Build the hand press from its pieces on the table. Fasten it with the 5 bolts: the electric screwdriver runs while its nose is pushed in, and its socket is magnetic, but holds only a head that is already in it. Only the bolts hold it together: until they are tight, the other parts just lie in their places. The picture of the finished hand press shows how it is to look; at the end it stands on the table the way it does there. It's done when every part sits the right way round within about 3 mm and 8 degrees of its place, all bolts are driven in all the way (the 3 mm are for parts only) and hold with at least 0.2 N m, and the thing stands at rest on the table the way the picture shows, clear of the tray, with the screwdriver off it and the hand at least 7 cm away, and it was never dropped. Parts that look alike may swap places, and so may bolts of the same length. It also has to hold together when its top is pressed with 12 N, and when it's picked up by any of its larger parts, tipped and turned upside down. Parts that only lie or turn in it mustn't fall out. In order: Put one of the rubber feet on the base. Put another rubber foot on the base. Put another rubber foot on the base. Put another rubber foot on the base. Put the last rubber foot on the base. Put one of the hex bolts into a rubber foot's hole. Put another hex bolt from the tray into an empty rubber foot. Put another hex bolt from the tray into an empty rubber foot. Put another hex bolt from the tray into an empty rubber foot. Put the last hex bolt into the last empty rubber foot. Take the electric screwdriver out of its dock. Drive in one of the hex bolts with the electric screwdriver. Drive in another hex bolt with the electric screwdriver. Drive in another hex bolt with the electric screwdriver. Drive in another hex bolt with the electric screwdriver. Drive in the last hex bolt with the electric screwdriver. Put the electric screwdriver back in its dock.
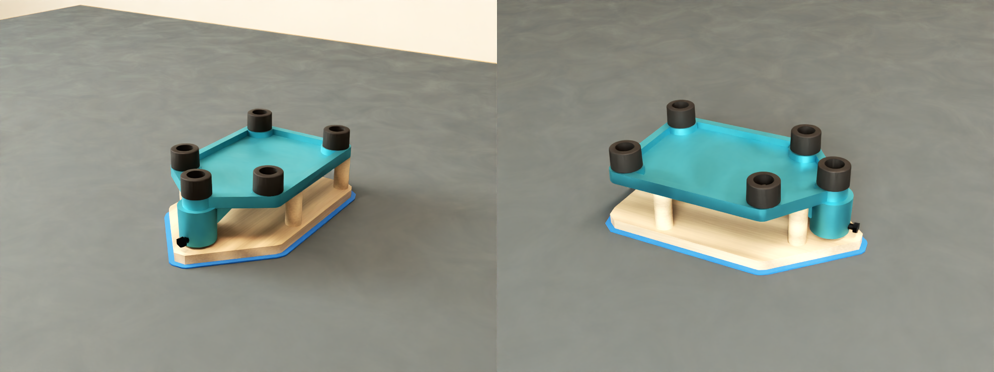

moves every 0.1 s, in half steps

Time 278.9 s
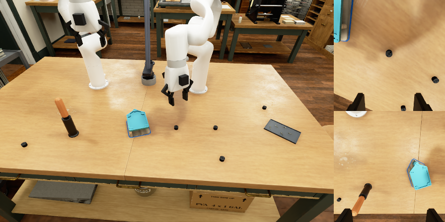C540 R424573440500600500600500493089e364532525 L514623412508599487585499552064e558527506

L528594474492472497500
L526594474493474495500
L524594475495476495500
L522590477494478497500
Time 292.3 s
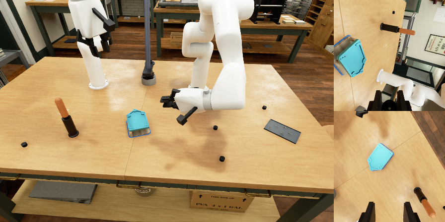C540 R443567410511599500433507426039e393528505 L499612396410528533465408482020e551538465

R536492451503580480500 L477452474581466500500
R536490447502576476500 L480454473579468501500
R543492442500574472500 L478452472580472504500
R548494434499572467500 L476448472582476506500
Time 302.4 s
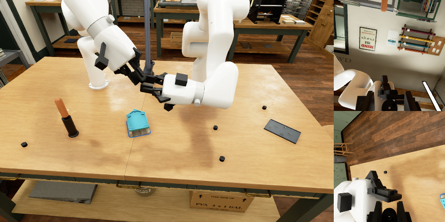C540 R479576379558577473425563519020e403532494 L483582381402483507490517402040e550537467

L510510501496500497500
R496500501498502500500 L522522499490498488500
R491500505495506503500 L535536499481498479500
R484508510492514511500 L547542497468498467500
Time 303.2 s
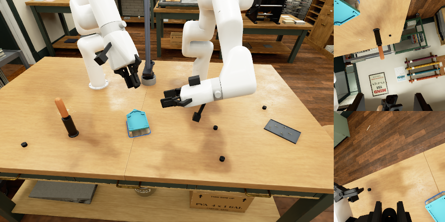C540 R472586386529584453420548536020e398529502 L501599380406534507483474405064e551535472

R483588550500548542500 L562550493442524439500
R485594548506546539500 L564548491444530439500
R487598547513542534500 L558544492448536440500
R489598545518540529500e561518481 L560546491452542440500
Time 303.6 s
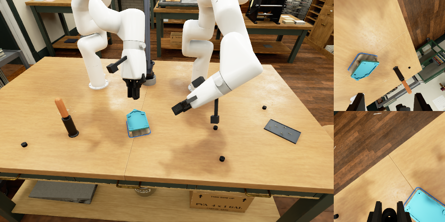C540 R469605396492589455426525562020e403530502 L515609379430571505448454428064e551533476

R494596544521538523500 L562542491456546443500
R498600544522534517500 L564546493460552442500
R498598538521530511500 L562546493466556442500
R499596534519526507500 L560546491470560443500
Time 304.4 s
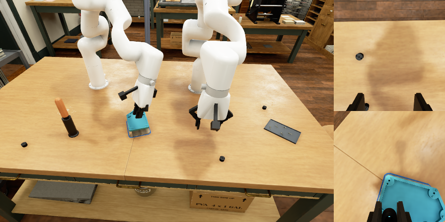C540 R469639408471594482448500586020e422539493 L540626375496600500401496510064e547533477

R500524502 L572556492504576458500
R500514502500500500500 L574558493511578467500
R500506500 L578562491516580476500
L572568488518580486500
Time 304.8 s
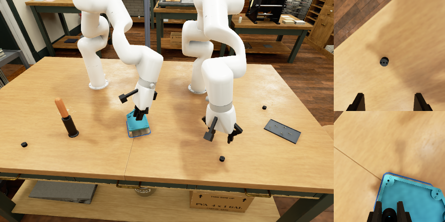C540 R469643408471594483449500586020e423540492 L557639372522598501428515568064e546536470

L574568489519578493500
L570574490521576497500
L562572491518568501500
L548564493514554502500
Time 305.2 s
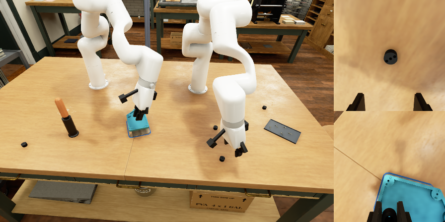C540 R469643408471594483449500586020e423540492 L571654370524597503471504596064e550541461

L533552495510538501500
L523542497508524501500
L510526497502512500500
L504514499500506500500
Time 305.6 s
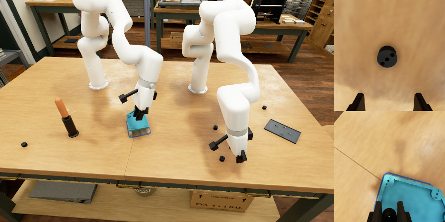C540 R469643408471594483449500586020e423540492 L575661369524597503487500599064e552545456

hold
hold
hold
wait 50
R498500500
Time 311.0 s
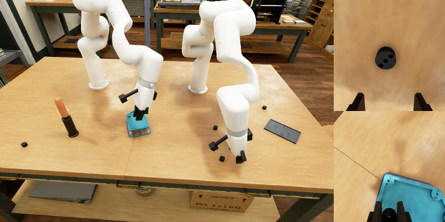C540 R469643408471594483449500586020e423540492 L575662370524597503488500599064e552545456

R492500497
R485502492500502500500
R474506486
R466510483500502500500
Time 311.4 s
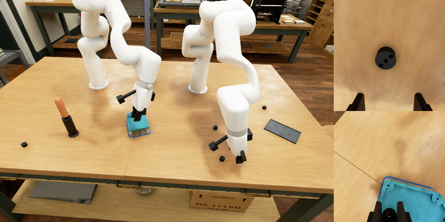C540 R466643406471594483450500586020e422540492 L575662370524597503488500599064e552545456

R461516478500502500500
R465520477500504500500
R470526483
R481526489500502500500
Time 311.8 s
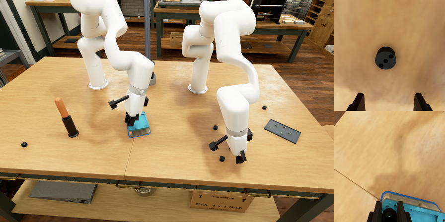C540 R459646403470594484452500588020e422541489 L575662370524597503488500599064e552545456

R489522492
R494522497
R498518500
R500512500
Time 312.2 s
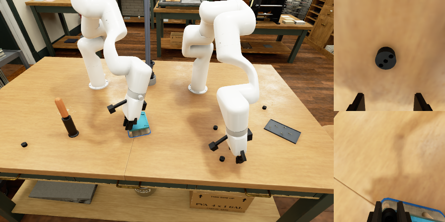C540 R457651401470594484452500588020e423542488 L575662370524597503488500599064e552545456

R500508500
R500510502
R500512502
hold
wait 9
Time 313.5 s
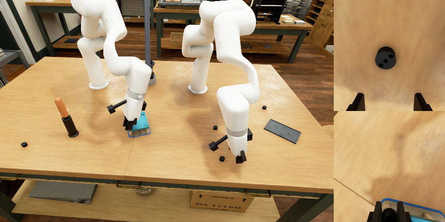C540 R457652402470594484452500588020e423542488 L575662370524597503488500599064e552545456

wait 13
R502504500
R502498500
R504494499
R506492499
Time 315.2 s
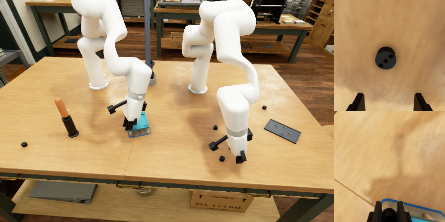C540 R457652402470594484452500588020e423542488 L575662370524597503488500599064e552545456

R508494499
R508498499
R508502499
R508504501
R506508501
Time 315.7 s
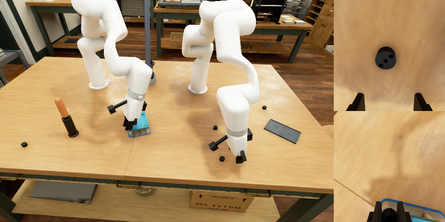C540 R457652402469594484452499588020e423542488 L575662370524597503488500599064e552545456

hold
R506506501
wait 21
R508502501
R508496499
R510494499
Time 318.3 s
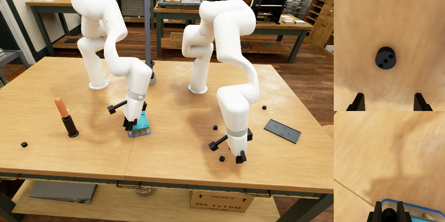C540 R457652402469594484452499588020e423542488 L575662370524597503488500599064e552545456

hold
R510496499
R510498499
R510502501
R510504501
R510506501
R510508501
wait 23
R510506501
R510500501
R512496500
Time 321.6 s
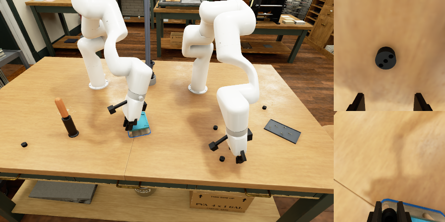C540 R457652402469594484453499588020e423542488 L575662370524597503488500599064e552545456

hold
hold
R512498500
R512502500
R512504502
R512508502
R512510504
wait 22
R512508502
R512502502
R512498500
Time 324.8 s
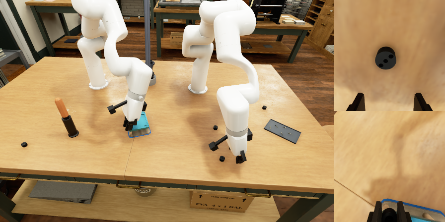C540 R457652402469594484453499588020e423542488 L575662370524597503488500599064e552545456

R514496500
hold
R514498500
R514502500
R514504502
R514508502
hold
R514510502
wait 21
R514506502
R514500500
R514498500
R516496500
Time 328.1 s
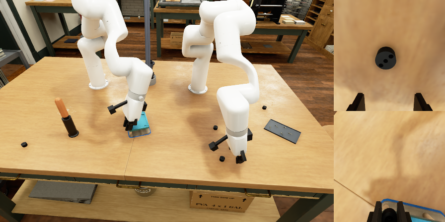C540 R457652401469594484453499588020e424543488 L575662370524597503488500599064e552545456

hold
R516500500
R516502502
R516506502
R516508502
R514510502
hold
R514512504
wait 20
R516506502
R516500502
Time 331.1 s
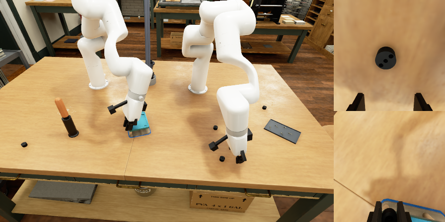C540 R457652401469594484453499588020e424543488 L575662370524597503488500599064e552545456

R516498500
R518496501
R518498501
R518500501
R518502503
R516506502
R516508502
R516510502
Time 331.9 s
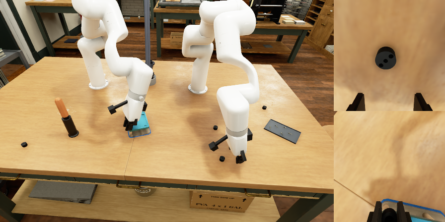C540 R457652401469594484453499588020e424543488 L575662370524597503488500599064e552545456

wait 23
R516504502
R518498503
R518496501
hold
R518498501
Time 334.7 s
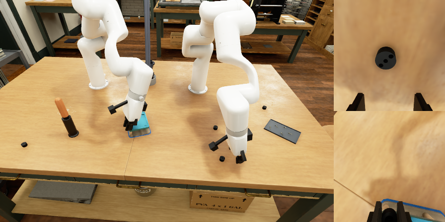C540 R457652401468594485453499588020e424543487 L575662370524597503488500599064e552545456

R518502503
R518504503
R518508505
R518510505
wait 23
R518506503
R518500503
R520498501
R520496501
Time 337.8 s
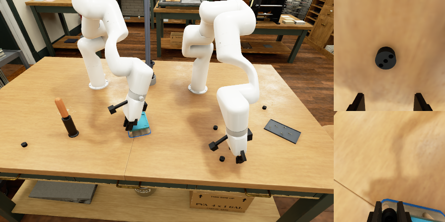C540 R457652401468594485453499588020e424543487 L575662370524597503488500599064e552545456

hold
R520500501
R520502503
R520506503
R520508503
R519510505
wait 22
R520508503
R520502503
R522498501
R524498503499496496500
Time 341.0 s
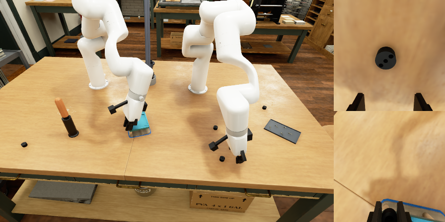C540 R457652401468594484453499588020e424543487 L575662370524597503488500599064e552545456

R524498503499494496500
R524500503
R524502503
R522506503
R521510505
hold
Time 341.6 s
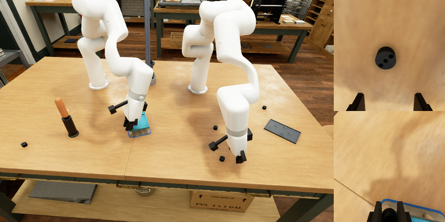C540 R457652401468594484452499588020e424543488 L575662370524597503488500599064e552545456

R521512505
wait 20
R521508505
R522502503
R524498503
R526496504501496496500
hold
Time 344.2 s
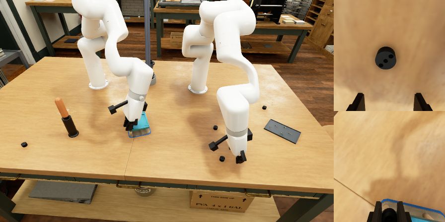C540 R457652401468593484452499588020e424543487 L575662370524597503488500599064e552545456

R528498504499494494500
R528502504
R526506504
R525508506
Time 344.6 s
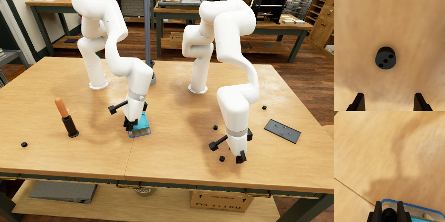C540 R457652401469594484451499587020e424543487 L575662370524597503488500599064e552545456

R525510506
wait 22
R526504504
R528498502
R530496502
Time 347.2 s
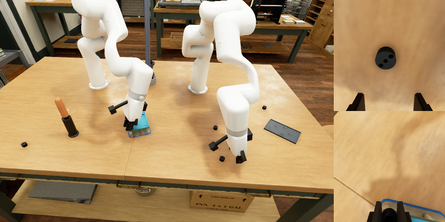C540 R457652401469594484451499587020e424543487 L575662370524597503488500599064e552545456

R532496503499494496500
R532498503
R530500502
R530504504
R529508506
R529510506
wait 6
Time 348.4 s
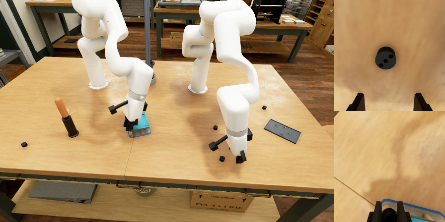C540 R457652401468593484450498587020e424543488 L575662370524597503488500599064e552545456

hold
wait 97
R523510505
R519510505
R516508504
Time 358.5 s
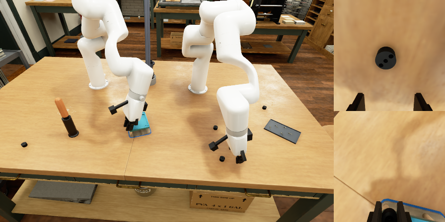C540 R457652401469594483450499587020e424543488 L575662370524597503488500599064e552545456

R512506504
R508506503
R504504503
R500504502
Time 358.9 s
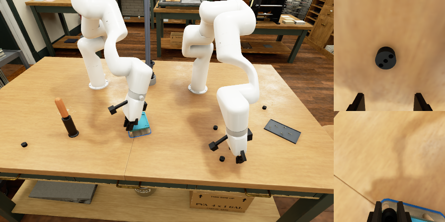C540 R457652401470594483449500586020e423542488 L575662370524597503488500599064e552545456

R496502501
R494502501
hold
R496500499
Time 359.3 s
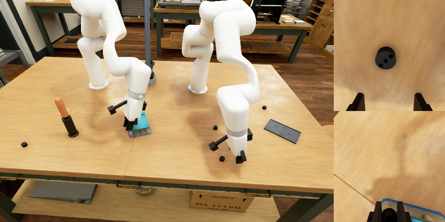C540 R457652401471594482449500586020e422542488 L575662370524597503488500599064e552545456

R496498499
R496494499
R496488499
R496484499
R496482499
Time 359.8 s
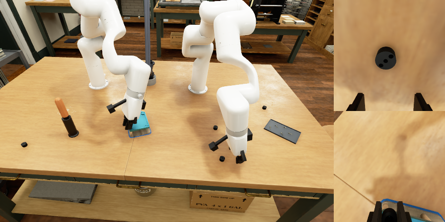C540 R457650401471594482449500586020e422541488 L575662370524597503488500599064e552545456

R500488500
hold
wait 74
R502502500
R504502501
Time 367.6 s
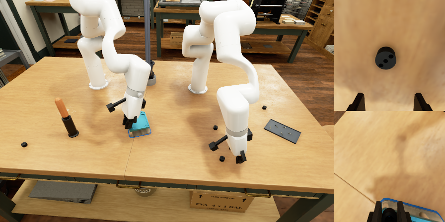C540 R457649401471594483449500586020e421541489 L575662370524597503488500599064e552545456

R508504501500498500500
R510504499
R510506499
R506504499500498500500
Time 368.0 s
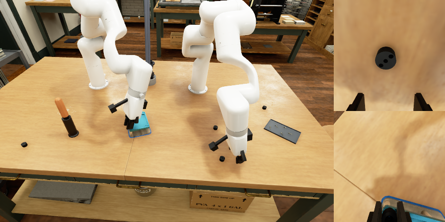C540 R458650401471594482448500585020e422541488 L575662370524597503488500599064e552545456

R504502499
R502502500
R500506500
R500510502
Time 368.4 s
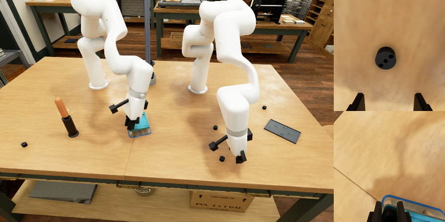C540 R459651401471594482447500585020e423542488 L575662370524597503488500599064e552545456

R498510502
R500508502
R498508502
hold
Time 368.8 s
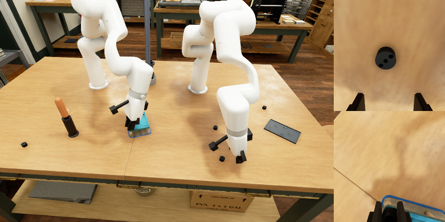C540 R459652401472594482447501585020e423542488 L575662370524597503488500599064e552545456

hold
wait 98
R498504502502500500515 L498500500500500502472
R498504502502500500513 L492496499499500508500
L484494498498500516500
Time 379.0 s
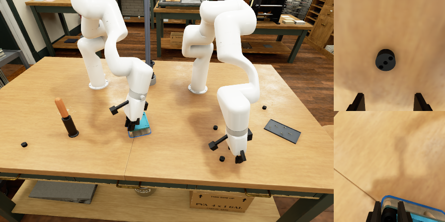C540 R459652401472594482447500585022e423542488 L574662370522598503487500599064e553545456

L476492497495500532500
R500496498 L468494495495500548500
R500490498 L466492495493498564500e555498508
R500480500 L460494494491500574500
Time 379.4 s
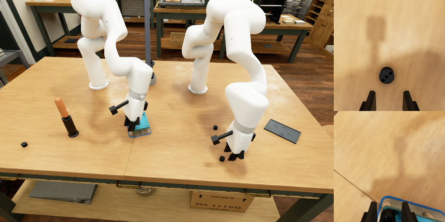C540 R459652402471594483447500585033e423542488 L568660369492600499487500599036e560544458

R500466500 L465500493491500577500
R500456500 L471504492490500571500
R500448500 L471506494491500559500
R500446500 L479506493494500544500
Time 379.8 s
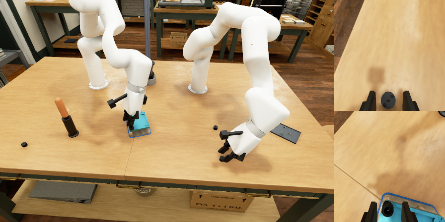C540 R458644402472594482447500585033e420539490 L562661367447585493488500599036e574549457

R502448498 L486508496496500528500
R500460500 L494508499498500516464
R502472502 L494502499
R502480500
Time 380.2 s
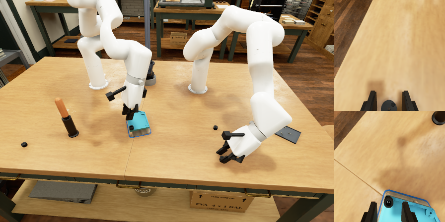C540 R459634402472594482447500585033e417537492 L560662367436577492488500599030e579552455

hold
hold
hold
hold
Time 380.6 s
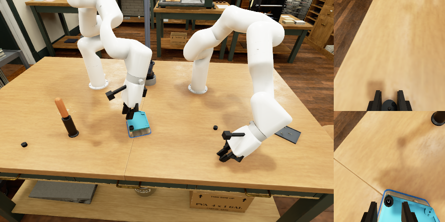C540 R459634402472594482447500585033e417537492 L560662367436576492488500599020e579552455

hold
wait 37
R500500500500500500505
R500494498498500500500 L500494500502498500500
R500486498498498500500 L498486502504496501500
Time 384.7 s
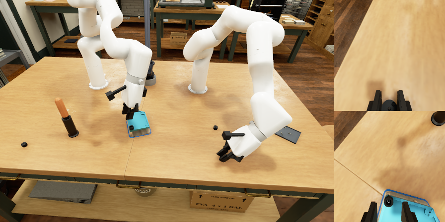C540 R459634402472594482447500585033e417537492 L560662367436576492488500599020e579552455

R501470494496494501500 L492466501510488501500
R500454488492490501500 L483450504520478501500
R503434480486484498500 L475432504532466503500
R500420474484480496500 L466426509544454504500
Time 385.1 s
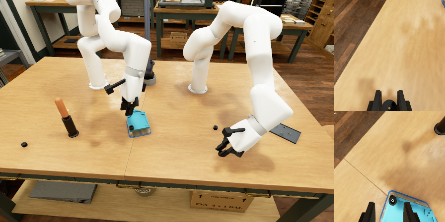C540 R459625399473593475441505581038e413535495 L557653368436577493472486595020e575547459

R504412472483474493500 L458426510552446506500
R505406468479472489500 L452430509558440504500
R507408469480470485500 L452436509560438505500
R507410469483468481500 L454442509560438505500
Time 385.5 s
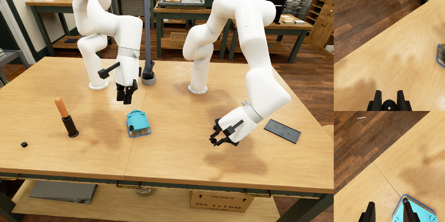C540 R460608394484590460429518569038e404530501 L549639369436577495443457569020e568541464

R511404465483466475500 L452446509560436507500
R511404465486466472500 L448448511560438507500
R515412468492464469500 L450452513561440511500
R515410466495460465500 L446450512563440513500
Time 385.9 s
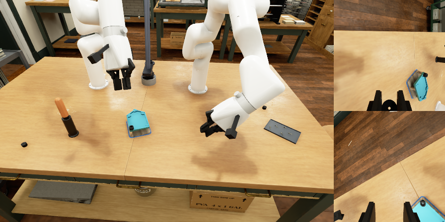C540 R463587386515586451419539544038e396528505 L537627372433574499426433506020e563537468

R519416464501460464500 L448452511564442517500
R527428468509460465500 L446454510564446519500
R536444473513464468500 L444456510566448522500
R537460479514470474500 L442450512567452524500
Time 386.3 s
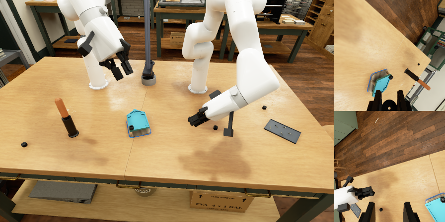C540 R467573380544581461421556526038e398530500 L527619374425566502441434453020e561536470

R532482489511478481500 L442450512569456526500
R521496495506486489500 L440450511570460531500
R510500497503494494500 L435450513572464533500
L435448513573468537500
